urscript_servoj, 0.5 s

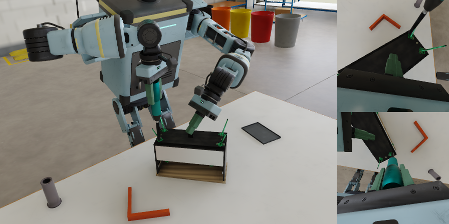R joints 128 52 -100 113 -77 91 35, 434 -244 319, -1 -1 -100, 42 -91 0, 36. L joints 87 7 -80 75 -89 56 -36, 488 -146 177, -7 -67 -74, -99 10 0, 0. Torso joints 468. Base. Camera 1143 -685 716, -72 50 -48, 60 80 -7
servoj([2.2254, 0.9002, -1.7410, 1.9671, -1.3380, 1.5904, 0.6156]) # right
rq_move(171) # right
servoj([1.5222, 0.1200, -1.3890, 1.3165, -1.5481, 0.9749, -0.6344]) # left
rq_move(255) # left
set_torso([0.468])
set_base([0.000, 0.000, 0.0000])

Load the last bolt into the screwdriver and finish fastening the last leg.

servoj([2.2203, 0.9007, -1.7453, 1.9666, -1.3436, 1.5876, 0.6134]) # right
rq_move(255) # right
servoj([1.5234, 0.1181, -1.3919, 1.3116, -1.5493, 0.9789, -0.6337]) # left
